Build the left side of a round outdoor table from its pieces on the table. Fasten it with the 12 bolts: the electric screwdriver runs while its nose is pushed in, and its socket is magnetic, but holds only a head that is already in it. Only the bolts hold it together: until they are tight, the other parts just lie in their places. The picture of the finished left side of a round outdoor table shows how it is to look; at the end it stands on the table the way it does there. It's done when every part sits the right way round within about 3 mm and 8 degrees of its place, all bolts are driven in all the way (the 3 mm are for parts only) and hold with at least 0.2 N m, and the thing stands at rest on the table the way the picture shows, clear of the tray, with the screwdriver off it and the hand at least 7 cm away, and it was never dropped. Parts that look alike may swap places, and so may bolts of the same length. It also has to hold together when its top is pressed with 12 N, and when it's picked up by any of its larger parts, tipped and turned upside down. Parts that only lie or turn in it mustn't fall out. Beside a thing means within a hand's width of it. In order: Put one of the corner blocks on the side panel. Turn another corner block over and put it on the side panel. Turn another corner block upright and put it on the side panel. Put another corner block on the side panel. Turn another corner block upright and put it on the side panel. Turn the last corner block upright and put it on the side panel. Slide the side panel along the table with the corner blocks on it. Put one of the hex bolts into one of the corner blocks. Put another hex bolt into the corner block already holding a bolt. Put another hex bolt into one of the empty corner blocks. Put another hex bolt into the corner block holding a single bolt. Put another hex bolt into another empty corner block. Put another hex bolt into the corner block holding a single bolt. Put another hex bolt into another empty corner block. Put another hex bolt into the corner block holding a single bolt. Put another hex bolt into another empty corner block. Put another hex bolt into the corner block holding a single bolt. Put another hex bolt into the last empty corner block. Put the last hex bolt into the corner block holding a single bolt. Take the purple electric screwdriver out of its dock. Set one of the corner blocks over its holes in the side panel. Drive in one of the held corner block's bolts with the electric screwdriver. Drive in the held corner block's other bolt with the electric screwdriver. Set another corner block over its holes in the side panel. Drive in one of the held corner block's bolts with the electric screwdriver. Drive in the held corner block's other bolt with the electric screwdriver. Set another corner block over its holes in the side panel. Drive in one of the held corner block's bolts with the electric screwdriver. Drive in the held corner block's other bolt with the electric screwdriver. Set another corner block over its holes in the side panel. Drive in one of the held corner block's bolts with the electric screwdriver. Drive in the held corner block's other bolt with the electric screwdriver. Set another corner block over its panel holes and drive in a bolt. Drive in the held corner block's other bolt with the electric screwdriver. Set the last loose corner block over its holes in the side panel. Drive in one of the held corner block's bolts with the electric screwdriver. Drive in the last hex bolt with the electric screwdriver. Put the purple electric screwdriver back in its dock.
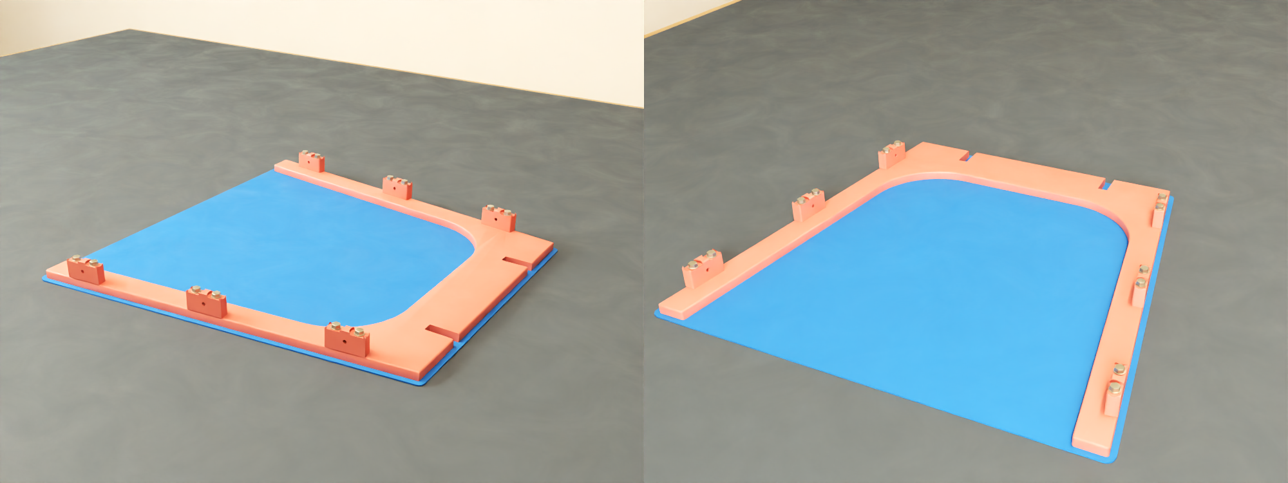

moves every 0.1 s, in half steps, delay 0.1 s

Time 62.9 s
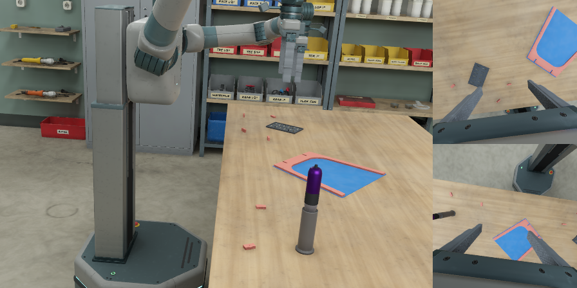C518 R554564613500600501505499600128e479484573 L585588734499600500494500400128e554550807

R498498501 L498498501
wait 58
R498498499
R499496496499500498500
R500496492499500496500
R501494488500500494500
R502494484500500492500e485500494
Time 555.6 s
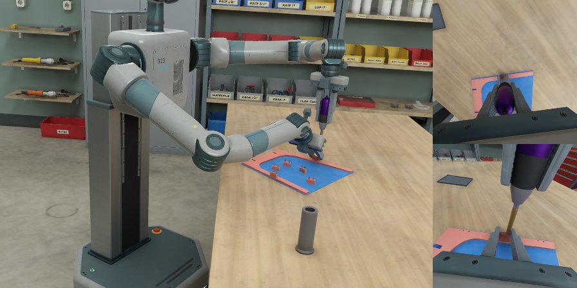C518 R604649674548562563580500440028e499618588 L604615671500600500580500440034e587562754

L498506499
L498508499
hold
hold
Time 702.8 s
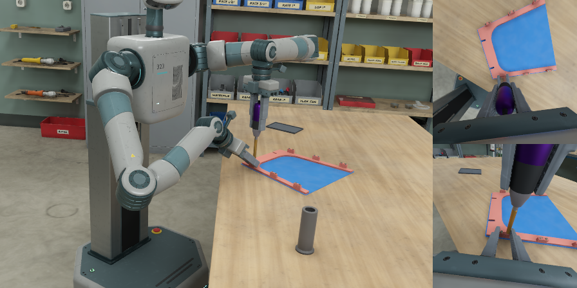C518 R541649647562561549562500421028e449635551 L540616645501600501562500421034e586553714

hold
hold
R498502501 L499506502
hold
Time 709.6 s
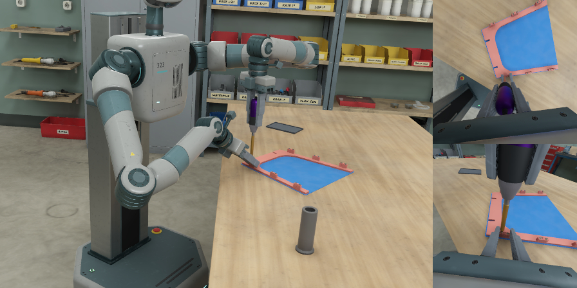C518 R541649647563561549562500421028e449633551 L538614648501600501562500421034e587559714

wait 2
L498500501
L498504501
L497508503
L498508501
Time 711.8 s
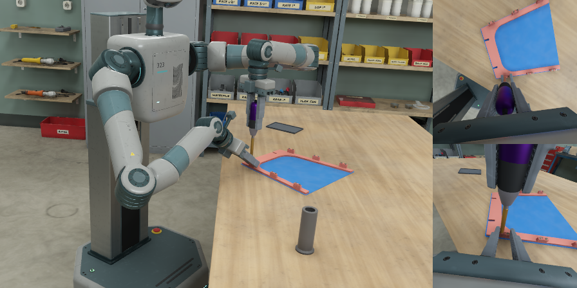C518 R541649647563561549561500421028e449633551 L538617648501600500562499421034e588562714

L498506501
hold
L499506502
L499506502
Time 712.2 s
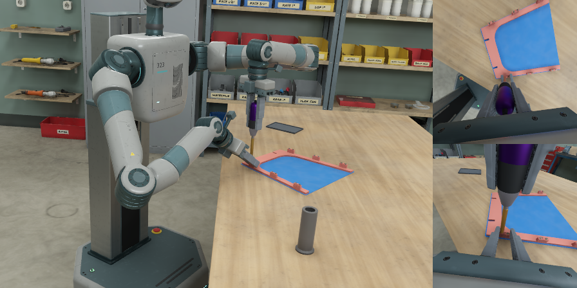C518 R541649647563561549561500421028e449633551 L538617648502600500562499421034e587562714

hold
L498506501
hold
L498506501
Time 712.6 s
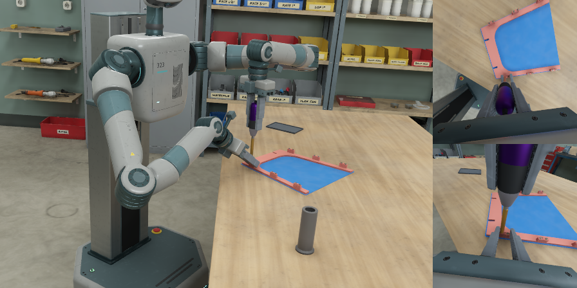C518 R541649647563561549561500421028e449633551 L538617648501600500562500421034e588562714

hold
L499506502
hold
L499506502
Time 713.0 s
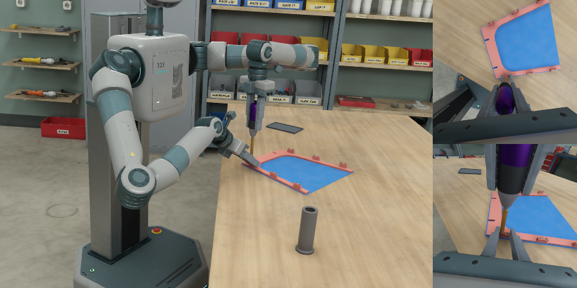C518 R541649647563561549561500421028e449633551 L538617648502600501562499421034e588562714

hold
L498506501
hold
L498506501
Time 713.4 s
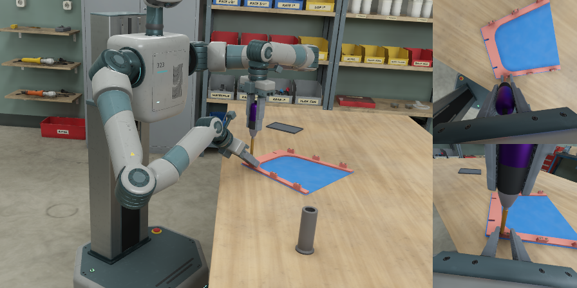C518 R541649647563561549561500421028e449633551 L538617648501600500562500421034e588562714

hold
L499506502
hold
L499506502
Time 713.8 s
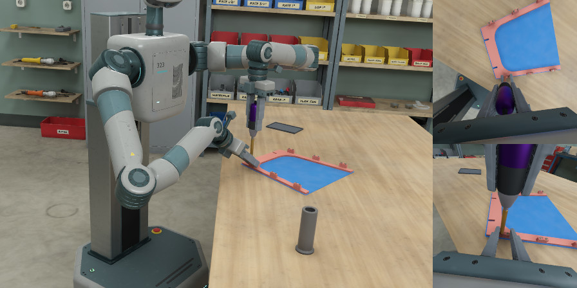C518 R541649647563561549561500421028e449633551 L538618648501600501562500421034e588562714

hold
L498506501
hold
L498506501
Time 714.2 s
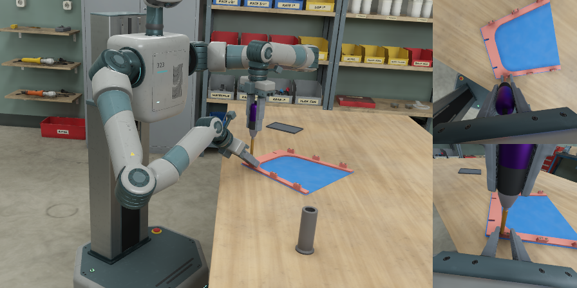C518 R541649647563561549561500421028e449633551 L538618648501600500562500421034e588562714

hold
L499506502
hold
hold
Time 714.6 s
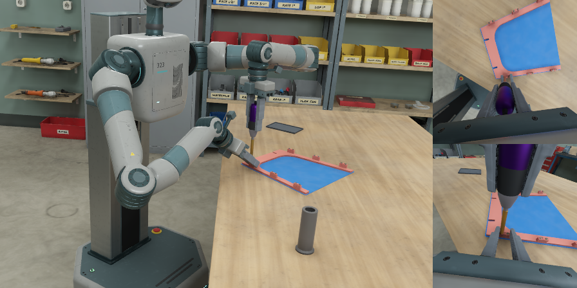C518 R541649647563561549561500421028e449633551 L538618648501600501562500421034e588562714

L498506501
hold
L498506501
hold
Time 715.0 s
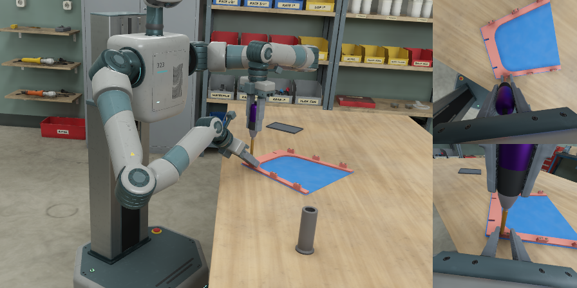C518 R541649647563561549561500421028e449633551 L538618648501600500562500421034e588563714

L499506502
hold
hold
L498506501
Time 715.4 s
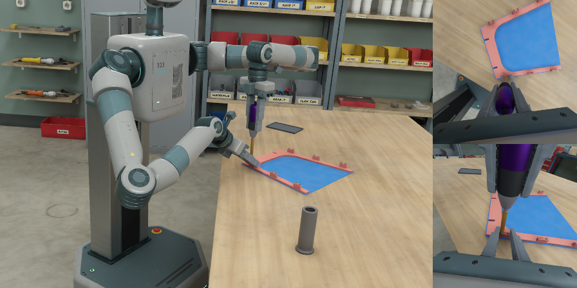C518 R541649647563561549561500421028e449633551 L538618648501600500562500421034e588563714

hold
L498506501
hold
L499506502
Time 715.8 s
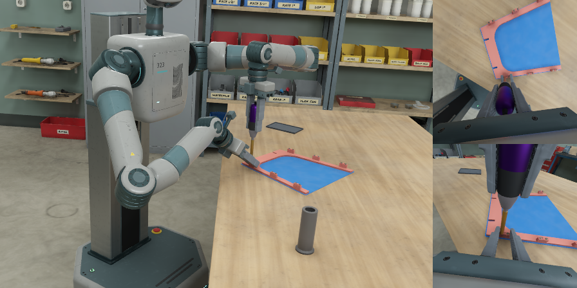C518 R541649647563561549562500421028e449633551 L538618648502600500562499421034e588563714

hold
hold
L498506501
hold
hold
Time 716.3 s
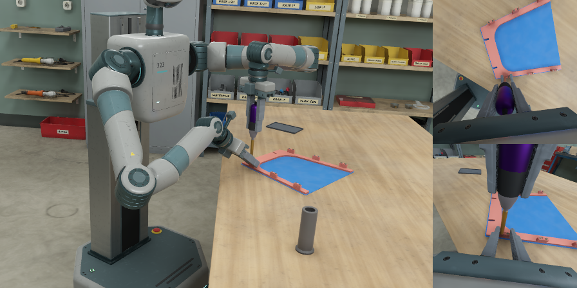C518 R541649647563561549562500421028e449633551 L538618648501600500562500421034e588563714

hold
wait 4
L499498502
L499490502
L499478502
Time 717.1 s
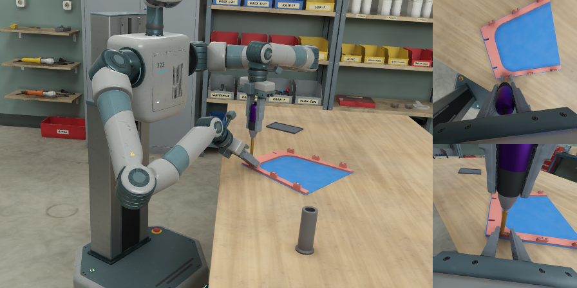C518 R541649647563561549562500421028e449633551 L538618648501600500562500421034e588563714

L500470500
L503466495
L507474488
R498502501 L509490484
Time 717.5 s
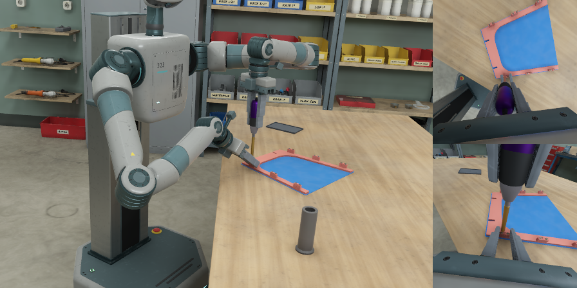C518 R541649647563561549562500421028e449633551 L538614648501600500562500421034e587560714

L511504482
L507516488
L503520495
L501518498
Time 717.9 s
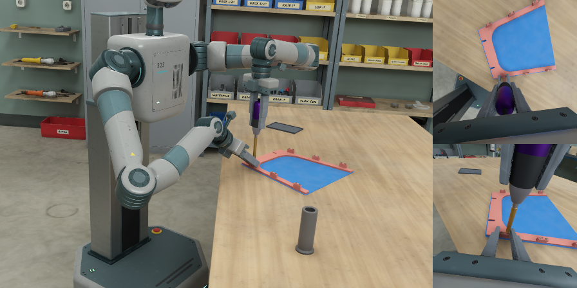C518 R541649647563561549562500421028e449633551 L540615645501600501562500421034e587561712

L498514501
L498508501
L498506501
hold
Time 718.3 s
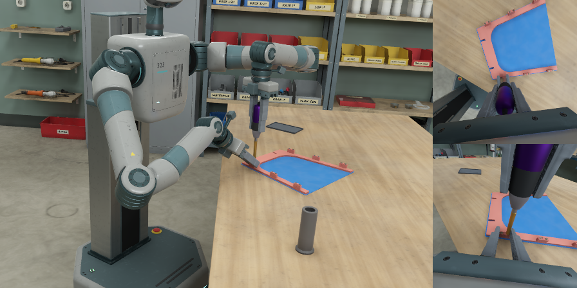C518 R541649647563561549562500421028e449633551 L540618645502600501562499421034e587563712

L498506499
L498508499
L498510499
L498510501
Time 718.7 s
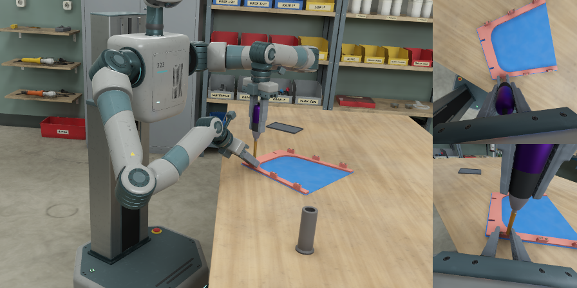C518 R541649647563561549561500421028e449633551 L540618645502600501562500421034e587563712

hold
L498508501
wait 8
L498502501
L498494501
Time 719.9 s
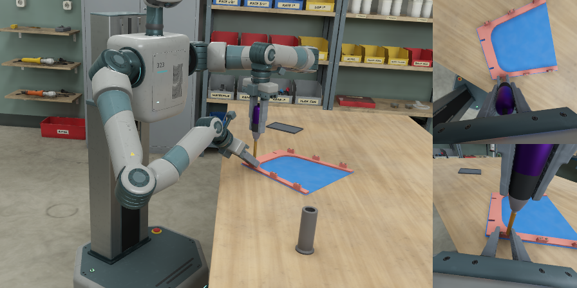C518 R541649647563561549561500421028e449634551 L540619645502600501562499421034e587563712

L498482501
L498470501
L498450501e497456503
L498428501e494424509
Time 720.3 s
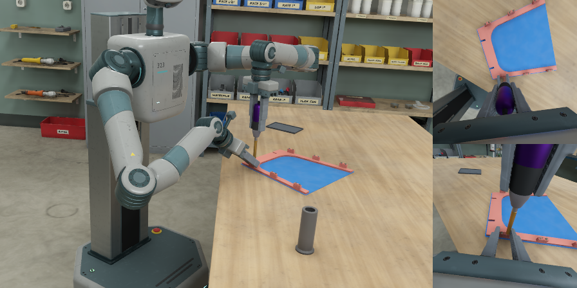C518 R541649647563561549562500421028e449634551 L540616645501600501562500421034e587562712

L498414501
L499412502e488426507
L499424502
L499442502
